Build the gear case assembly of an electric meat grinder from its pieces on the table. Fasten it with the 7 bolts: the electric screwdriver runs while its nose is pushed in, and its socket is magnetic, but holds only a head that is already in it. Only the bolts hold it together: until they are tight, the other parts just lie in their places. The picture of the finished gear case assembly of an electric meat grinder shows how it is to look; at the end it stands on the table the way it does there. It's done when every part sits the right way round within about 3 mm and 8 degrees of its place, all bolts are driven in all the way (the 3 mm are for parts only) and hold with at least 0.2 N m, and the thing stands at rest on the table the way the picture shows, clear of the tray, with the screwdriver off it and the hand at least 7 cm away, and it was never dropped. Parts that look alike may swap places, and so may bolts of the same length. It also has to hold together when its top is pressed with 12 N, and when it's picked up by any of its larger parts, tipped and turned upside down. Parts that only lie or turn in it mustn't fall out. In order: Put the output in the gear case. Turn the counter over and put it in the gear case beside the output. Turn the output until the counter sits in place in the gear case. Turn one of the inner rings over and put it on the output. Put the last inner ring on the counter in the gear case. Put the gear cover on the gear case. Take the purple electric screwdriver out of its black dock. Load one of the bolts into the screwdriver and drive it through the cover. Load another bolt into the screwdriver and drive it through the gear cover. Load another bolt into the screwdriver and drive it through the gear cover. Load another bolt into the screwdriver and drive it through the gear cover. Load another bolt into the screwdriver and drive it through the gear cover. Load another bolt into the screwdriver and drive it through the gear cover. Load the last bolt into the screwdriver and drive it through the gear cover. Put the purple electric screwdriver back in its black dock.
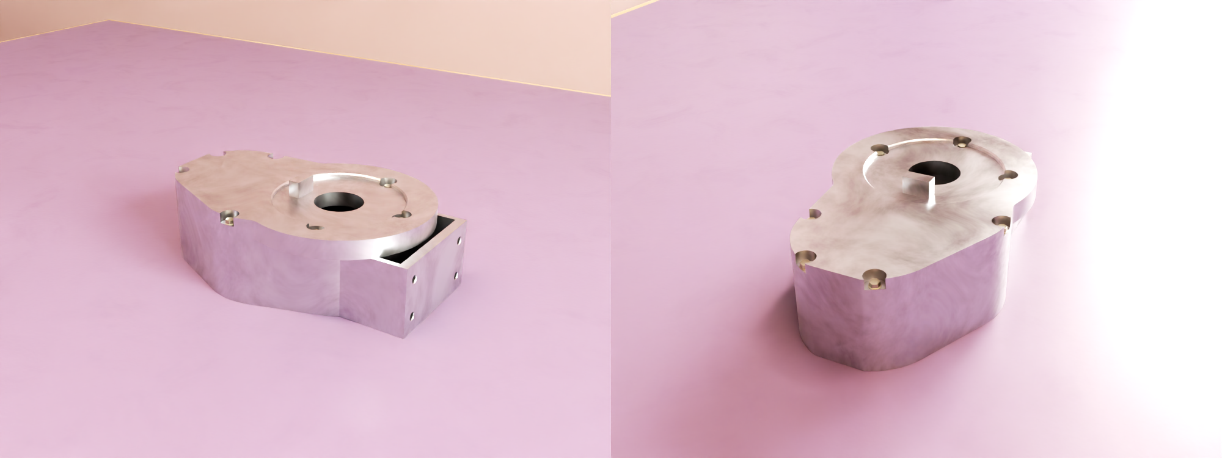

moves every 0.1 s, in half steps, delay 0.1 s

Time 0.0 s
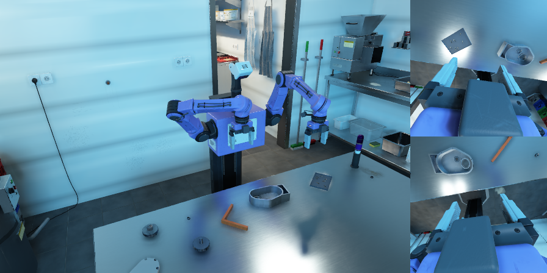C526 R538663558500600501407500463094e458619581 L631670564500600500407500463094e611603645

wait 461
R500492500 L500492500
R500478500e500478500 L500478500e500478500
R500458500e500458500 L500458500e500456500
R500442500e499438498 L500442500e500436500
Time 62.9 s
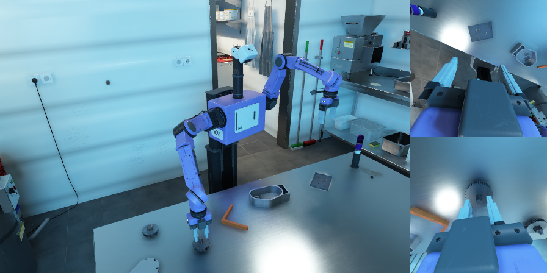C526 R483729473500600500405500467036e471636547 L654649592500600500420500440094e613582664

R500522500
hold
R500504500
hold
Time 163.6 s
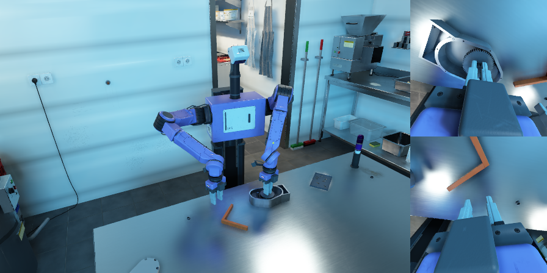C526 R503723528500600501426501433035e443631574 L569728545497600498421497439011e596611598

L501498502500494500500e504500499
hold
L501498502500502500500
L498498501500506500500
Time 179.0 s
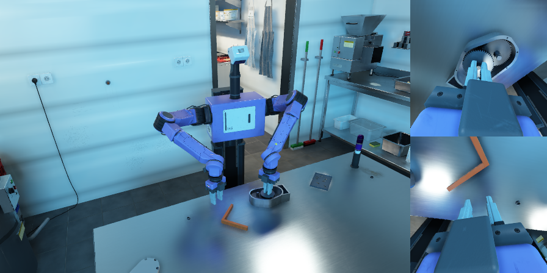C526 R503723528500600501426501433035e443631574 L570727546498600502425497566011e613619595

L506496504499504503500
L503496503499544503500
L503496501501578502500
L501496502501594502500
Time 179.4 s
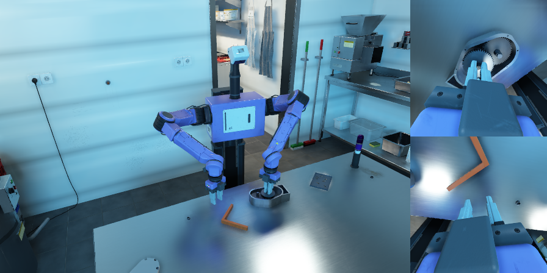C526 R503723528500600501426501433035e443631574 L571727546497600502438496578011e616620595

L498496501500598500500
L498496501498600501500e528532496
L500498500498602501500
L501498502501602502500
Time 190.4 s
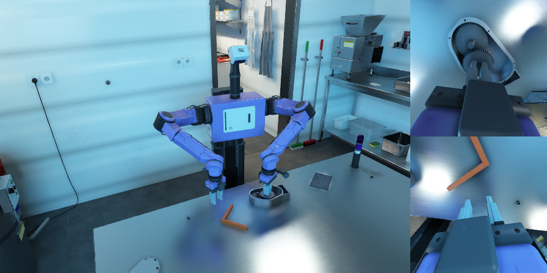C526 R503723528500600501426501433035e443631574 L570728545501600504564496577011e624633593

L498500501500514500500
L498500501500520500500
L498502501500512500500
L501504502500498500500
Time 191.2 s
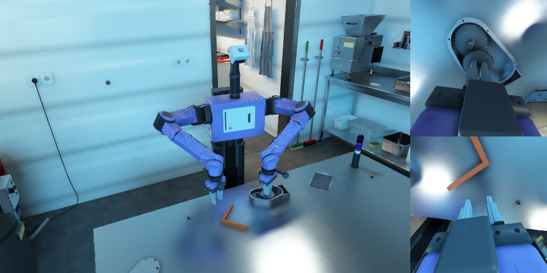C526 R503723528500600501426501433035e443631574 L570728545501600504567497574011e624634593

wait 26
L499502503
L501498502
L501494502
L500492500
hold
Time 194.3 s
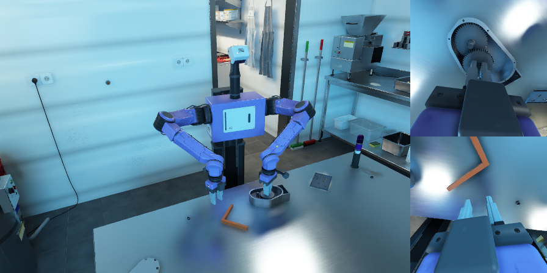C526 R503723528500600501426501433035e443631574 L570728545501600504567496574011e624633593

L498494501500504500500
L500496500500506500500
L500498500500504500500
L500500500500498500500
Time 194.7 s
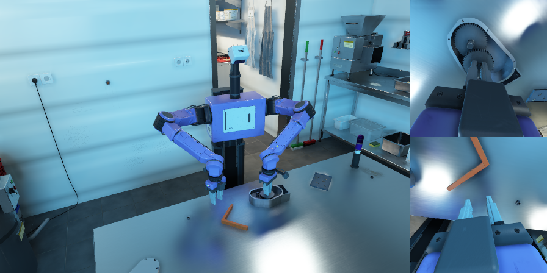C526 R503723528500600501426501433035e443631574 L570727545501600504569496573011e624634593

L501500502500490500500
L499498504500486500500
hold
L499498503500498500500
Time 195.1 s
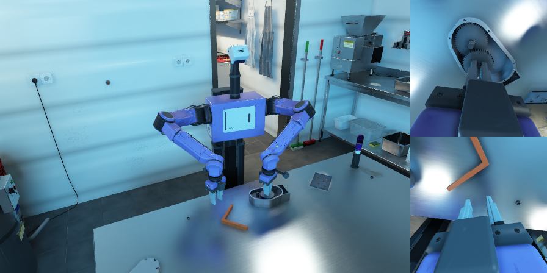C526 R503723528500600501426501433035e443631574 L570728545501600504564497577011e624633593

L499498503502510499500
L500500500502518499500
L500500500500518500500
L500500500500510500500
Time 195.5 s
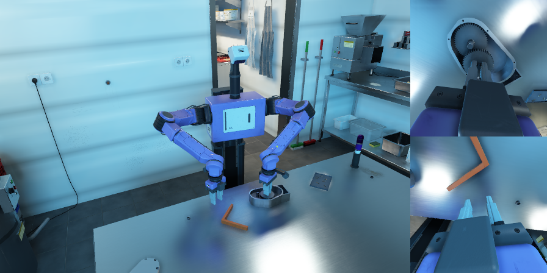C526 R503723528500600501426501433035e443631574 L570728545501600504570496572011e624634593

L501500502500494500500
L501500502500486500500
L501502502
L501504502500496500500
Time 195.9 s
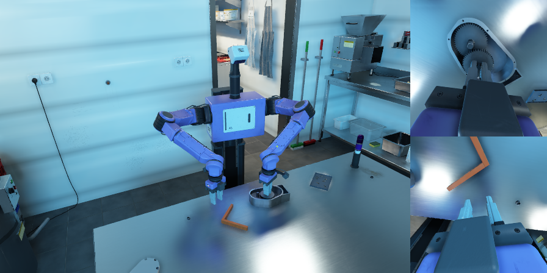C526 R503723528500600501426501433035e443631574 L570728545501600504567497575011e624633593

hold
hold
L501504502502502499500
hold
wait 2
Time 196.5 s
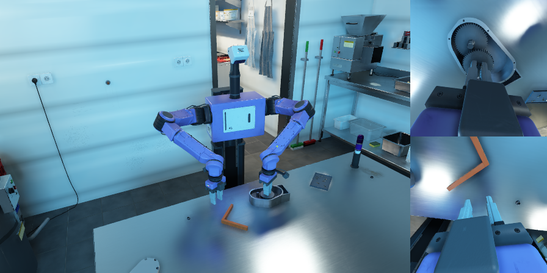C526 R503723528500600501426501433035e443631574 L570728545501600504567497574011e624633593

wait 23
L501502502
L499498503
L501494502500496500500
L501490504500490500500e503500503
L504490505500472500500
L506490506500460500500
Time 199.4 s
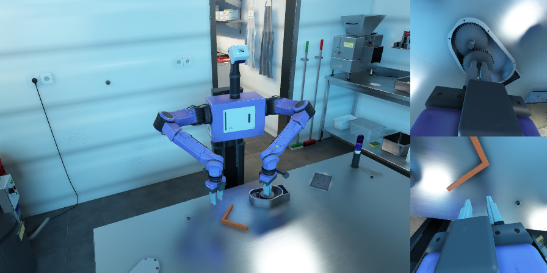C526 R503723528500600501426501433035e442632574 L570727545501600504564496577011e624633593

L506490504502484499500
L505492502502526499500
L503494501500568500500
L503496501500592500500e518524498
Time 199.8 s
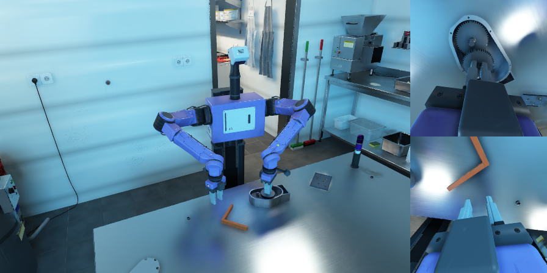C526 R503722528500600501426501433035e442632574 L571726546501600505562496578011e625632594

L503496501501604502500
L503498501501608502500
L500500500501610502500
L500498500500608500500e513528502
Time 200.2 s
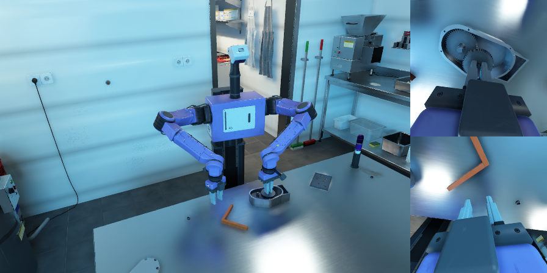C526 R503723528500600501426501433035e443631573 L572726546503600504596496528011e628637594

L498498501500596500500
L498498501500580500500
L498496501501558502500
L497496499501542502500
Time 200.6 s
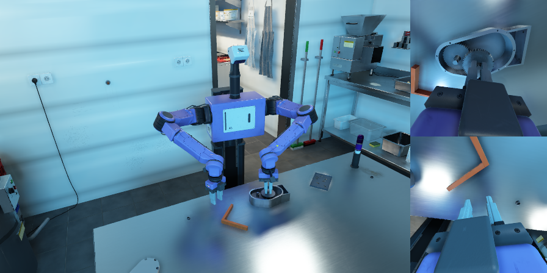C526 R503723528500600501426501433035e443631574 L571727545505600502596496473011e629641594

L497496499500530500500
L497498497500526500500
L495496498500524500500
L495496498500522500500
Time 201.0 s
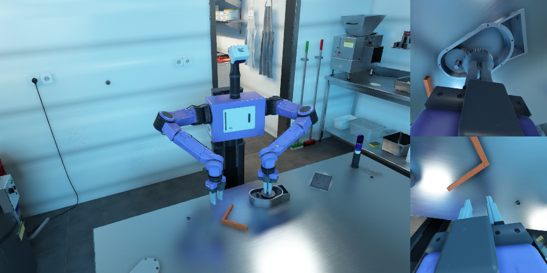C526 R503723528500600501426501433035e443631574 L571727545505600501589496455011e629642594

L496496499500522500500
L496496501500522500500e504512501
L496496501498516501500
hold
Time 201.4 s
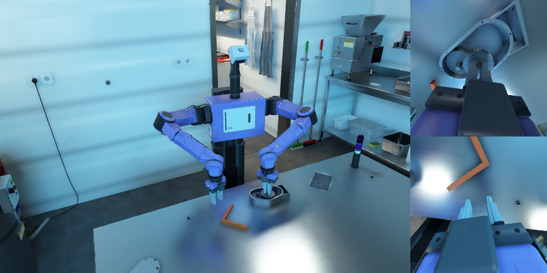C526 R503723528500600501426501433035e443631574 L570727544505600500582496443011e629643594

L498496501
L498496501501502502500
hold
hold
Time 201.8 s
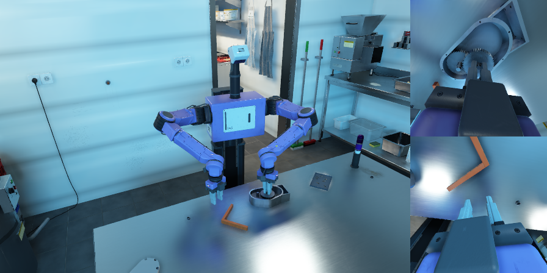C526 R503723528500600501426501433035e443631574 L570727544505600500581496441011e630644594

hold
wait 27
L499496503500498500500
L501496502501484502500
L501496504501472502500
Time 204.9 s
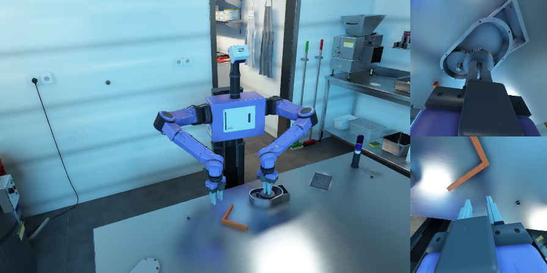C526 R503723528500600501426501433035e443631574 L570727545505600500582496443011e630643594

L504496505501478504500
L504494505499496503500
L503494503499524503500
L503494501500544500500
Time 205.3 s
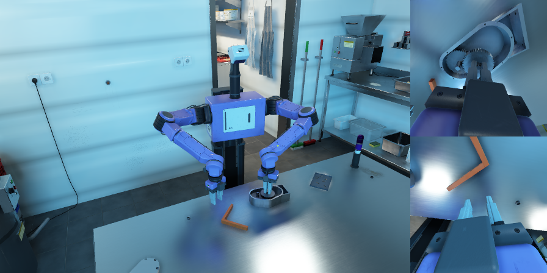C526 R503723528500600501426501433035e443631574 L571726545503600500585498447011e631643594

L502496499500548500500
L500498500500538500500
L497498499500530500500
L497498499500526500500e500514500
